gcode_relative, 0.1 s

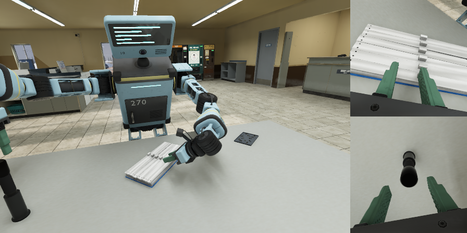R 623 -488 244, -1 1 -100, -10 -100 -1, 60. L 546 35 72, -60 -60 -53, -71 70 0, 34. Base. Camera 1173 -84 474, -92 23 -32, 25 97 -4

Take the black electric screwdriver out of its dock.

G4 P0
